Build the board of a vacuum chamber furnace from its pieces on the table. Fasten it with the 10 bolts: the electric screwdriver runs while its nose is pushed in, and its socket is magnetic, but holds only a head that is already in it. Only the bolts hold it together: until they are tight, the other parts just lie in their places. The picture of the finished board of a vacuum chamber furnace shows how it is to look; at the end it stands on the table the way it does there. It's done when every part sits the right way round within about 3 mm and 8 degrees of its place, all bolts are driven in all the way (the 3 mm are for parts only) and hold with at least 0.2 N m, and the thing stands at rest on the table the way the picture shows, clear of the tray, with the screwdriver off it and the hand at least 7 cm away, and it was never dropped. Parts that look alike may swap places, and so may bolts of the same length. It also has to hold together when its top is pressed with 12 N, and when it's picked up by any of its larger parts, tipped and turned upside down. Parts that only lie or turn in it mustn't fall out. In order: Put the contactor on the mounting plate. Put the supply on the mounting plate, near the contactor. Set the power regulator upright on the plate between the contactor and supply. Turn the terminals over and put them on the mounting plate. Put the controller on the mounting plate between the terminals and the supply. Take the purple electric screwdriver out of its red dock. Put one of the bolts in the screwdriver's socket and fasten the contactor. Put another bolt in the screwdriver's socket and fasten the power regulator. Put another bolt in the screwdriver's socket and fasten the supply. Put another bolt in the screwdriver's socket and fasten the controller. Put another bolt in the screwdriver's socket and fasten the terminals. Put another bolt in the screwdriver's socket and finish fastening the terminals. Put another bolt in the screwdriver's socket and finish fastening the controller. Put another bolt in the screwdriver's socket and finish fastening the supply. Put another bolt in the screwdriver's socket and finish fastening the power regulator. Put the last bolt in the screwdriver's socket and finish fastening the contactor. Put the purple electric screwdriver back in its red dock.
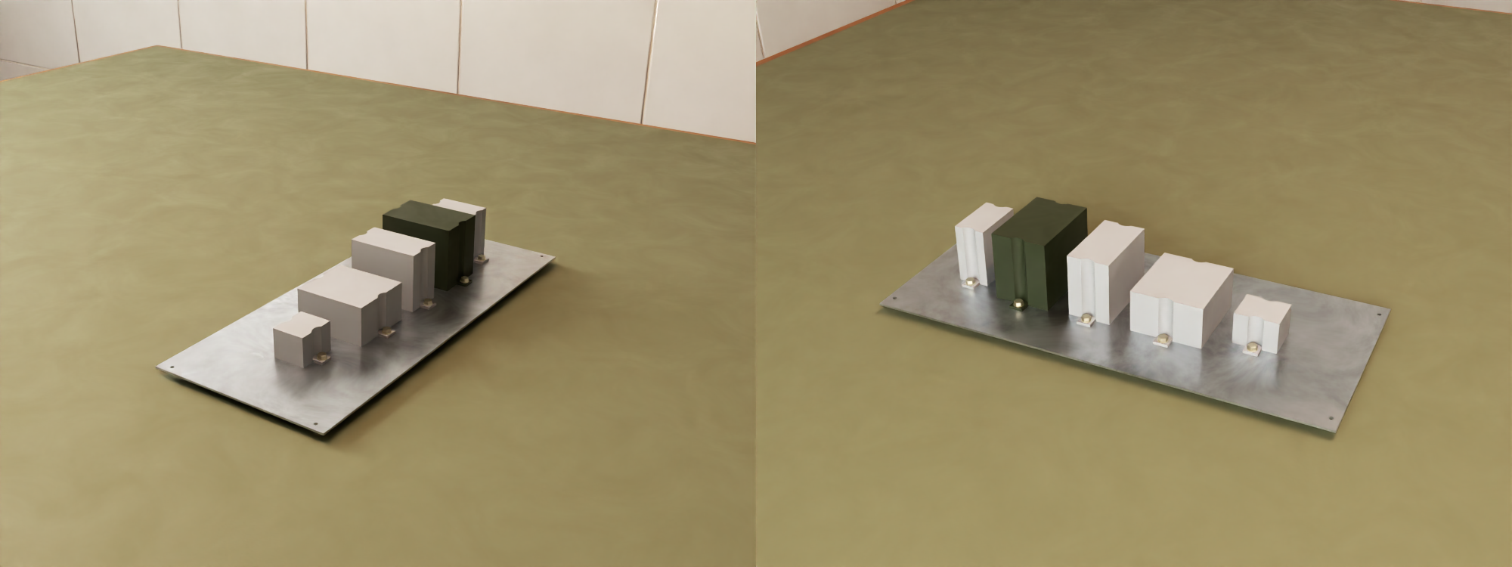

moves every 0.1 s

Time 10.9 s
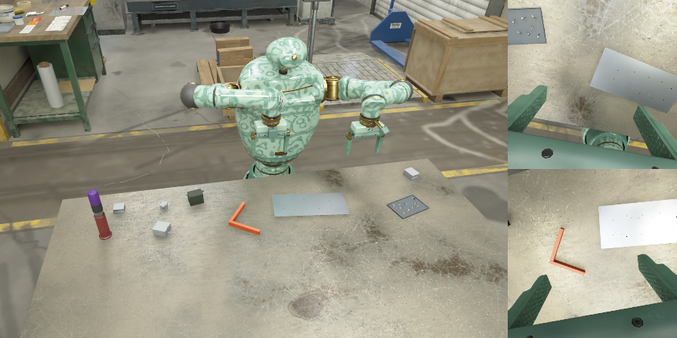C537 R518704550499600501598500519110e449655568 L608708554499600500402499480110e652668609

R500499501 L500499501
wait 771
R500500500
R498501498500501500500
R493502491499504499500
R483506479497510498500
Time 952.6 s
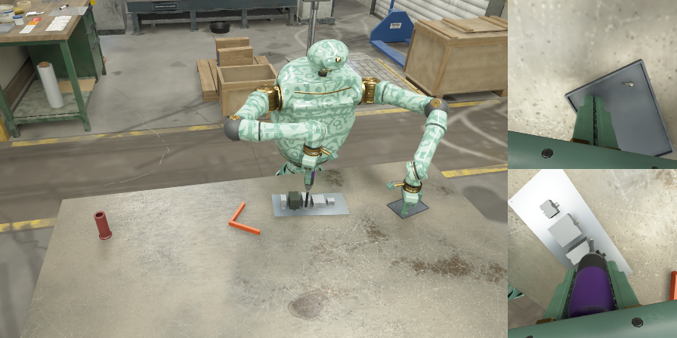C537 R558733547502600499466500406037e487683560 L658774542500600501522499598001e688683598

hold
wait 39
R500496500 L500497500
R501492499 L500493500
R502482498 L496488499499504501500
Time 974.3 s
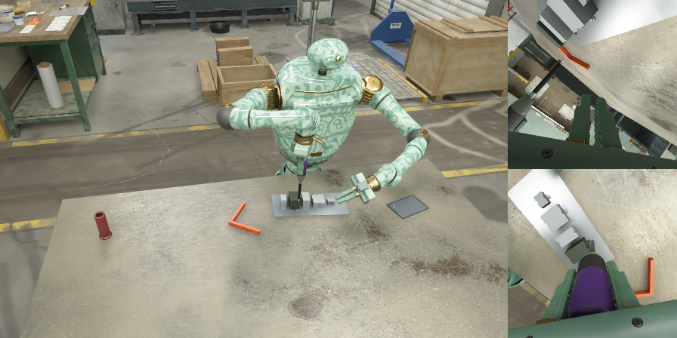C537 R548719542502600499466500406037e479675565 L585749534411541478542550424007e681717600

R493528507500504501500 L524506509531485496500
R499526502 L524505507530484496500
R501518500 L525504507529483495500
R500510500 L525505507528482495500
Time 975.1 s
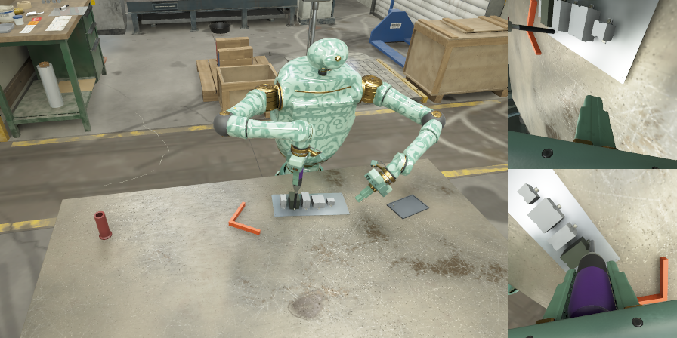C537 R546732544501600499463500407037e477682565 L606753539430569481568573511000e692698603

L524506508524477495500
L524505507523476495500
L524503507522475494500
L525504509521474494500
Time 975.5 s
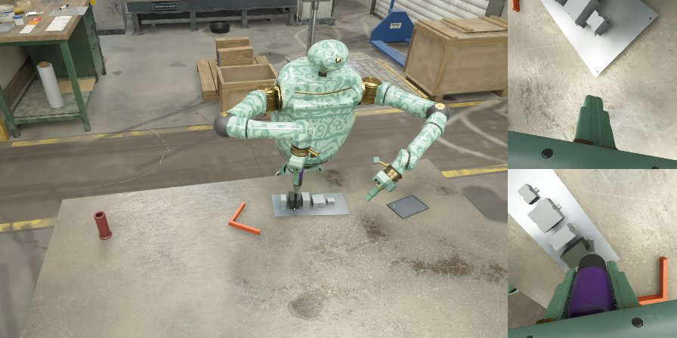C537 R546732544501600499463500407037e477682565 L616755542441579483560556557000e694690604

L526505509520473494500
L526506508519472494500
L525505507518472494500
L525504508517472494500
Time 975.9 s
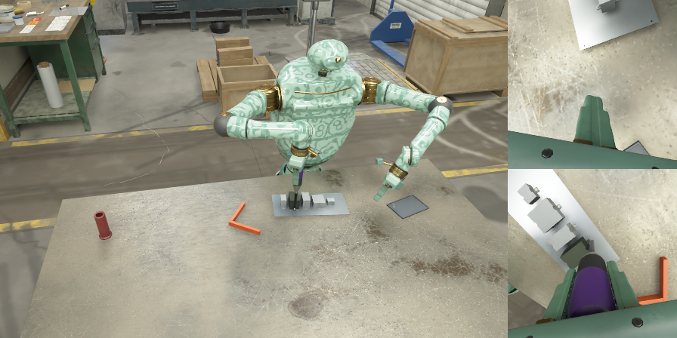C537 R546732544501600499463500407037e477682565 L626758544453587485538535586000e696684606

L525504507516471493500e499484501
L524504507515470493500
L523503507513470493500
L524503507512470492500
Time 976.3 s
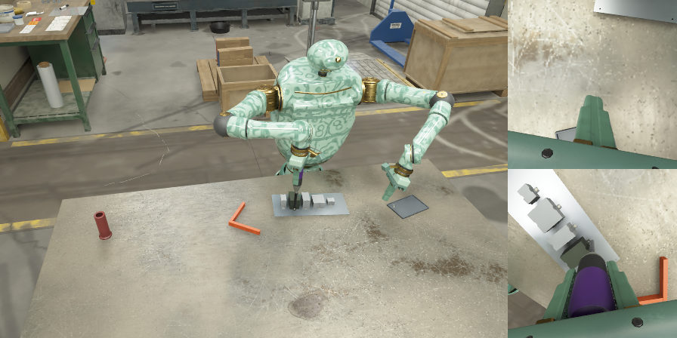C537 R546732544501600499463500407037e477682565 L638760547469594489494510599000e696678607

L524504507511470492500
L522505507509472493500
L517509505506479494500
L511513504504487496500e501509499
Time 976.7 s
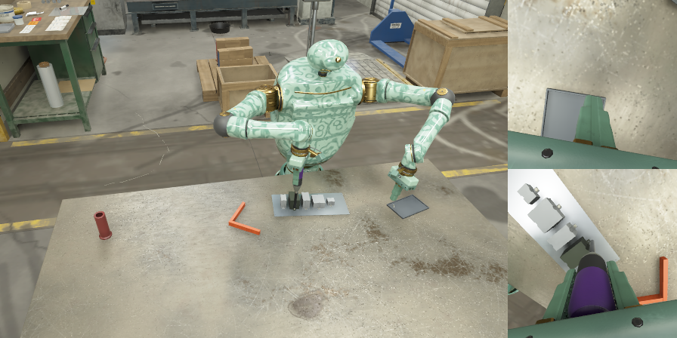C537 R546732544501600499463500407037e477682565 L646762549481598492459500591000e696676607

L504514502502493498500
L501511500
L499505500
hold
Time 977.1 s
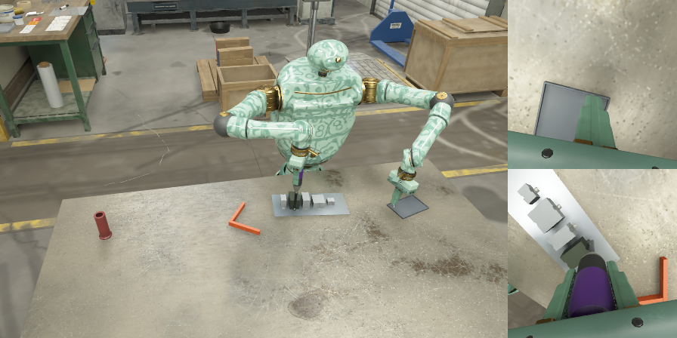C537 R546732544501600499463500407037e477682565 L648767549485599493451499587000e696679606

hold
hold
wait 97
L500500501
R500499503 L500502501
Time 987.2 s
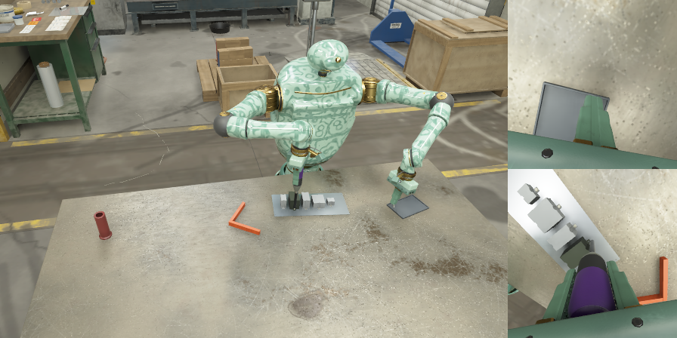C537 R546732544501600499463500407037e477682565 L648768549485599493452499588000e696679606

R501499505500501499500 L499505501
R501500505 L499506500
R501500504 L499506500
R500500503 L499505501
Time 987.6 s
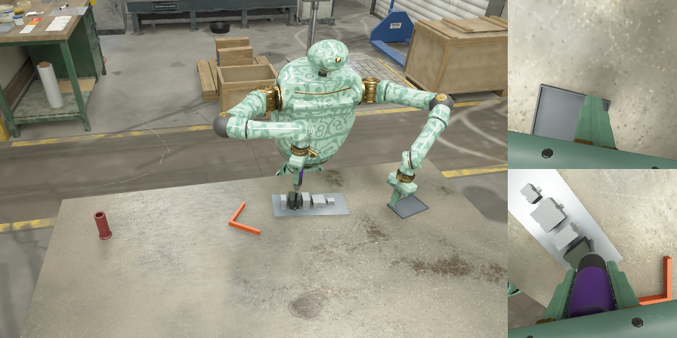C537 R546732545502600499462500407037e477683565 L648770549485599493452499587000e695681606

R500501503 L499505501
R500502503 L500505501
R500501503 L501504501
R499500502 L502502502
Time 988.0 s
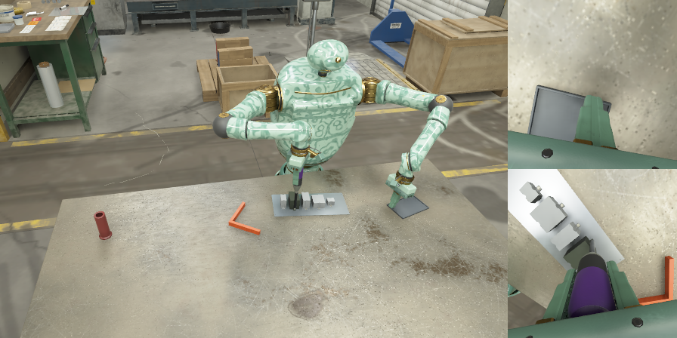C537 R546733546502600499462499407037e476684565 L648773549485599493452499588000e695682605

R499500502501500500500 L503501502
R500500502 L504500503
R500500501 L505500503
L505500503
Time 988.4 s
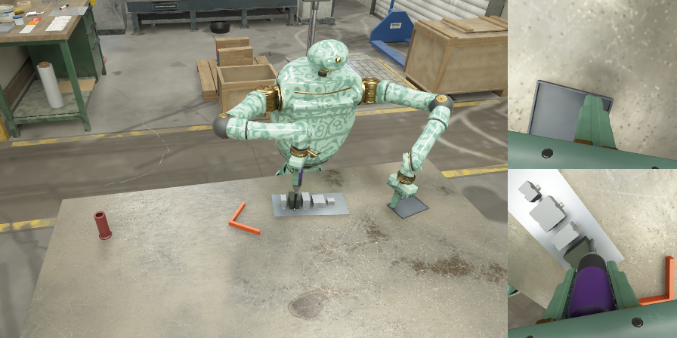C537 R546734546502600499462500407037e476684565 L650773550485599493452499588000e696682606

R499499500 L505500503
R499499499 L506500504
R500500498 L506500504
L503499503
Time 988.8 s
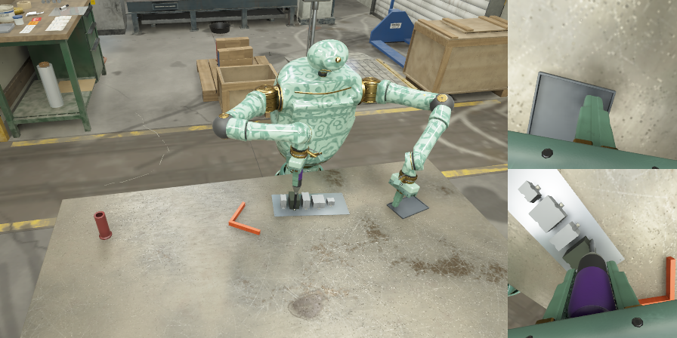C537 R546735545502600500462501407037e476684565 L652773551485599493452499588000e698682608

R500499501 L500496501501500499514
L499494500501500497509
L499494500502500495500
L499495500503500494500e493498493
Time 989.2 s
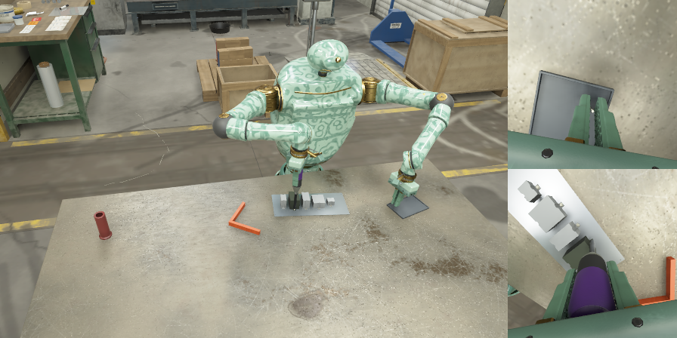C537 R546735546502600500462501407037e476684565 L652771551490599495452499588008e696681607

L499494499503500494500
L499494500503500495500
L500494500504500494500
L500494499503499494500
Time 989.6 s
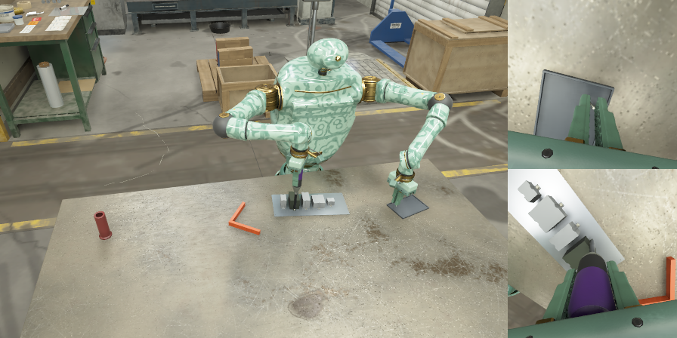C537 R546735546502600500462501407037e476684565 L652769551498600500451499587008e693679603

L500496500
L500498501500500499500
hold
hold
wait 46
